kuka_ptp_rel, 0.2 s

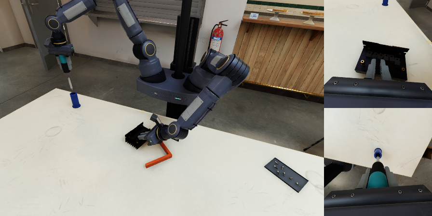R joints 29 15 -20 89 -10 63 -63, 334 -547 1018, -1 0 -100, 33 -94 -1, 33. L joints 8 71 12 90 39 37 43, 453 -45 796, -14 -81 -58, -98 18 0, 11. Torso joints 542. Base. Camera 1037 223 1420, -78 -24 -57, -33 94 6

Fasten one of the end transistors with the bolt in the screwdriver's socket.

R: PTP_REL {A1 -0.86, A2 -0.39, A3 0.10, A4 0.99, A5 -0.47, A6 -0.33, A7 1.38}
R: GRIP(0.2)
